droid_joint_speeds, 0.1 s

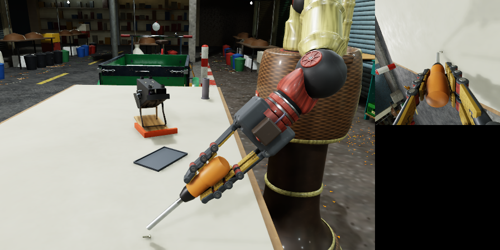R joints -74 68 17 44 -61 47 29, 443 792 127, 71 11 -70, -71 9 -70, 34. Torso joints 320. Base. Camera 454 1289 400, 3 -95 -31, -100 -3 1

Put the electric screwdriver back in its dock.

[0.00, 0.00, 0.00, 0.00, 0.00, 0.00, 0.00, 0.86, 0.000, 0.000, 0.000, 0.00]
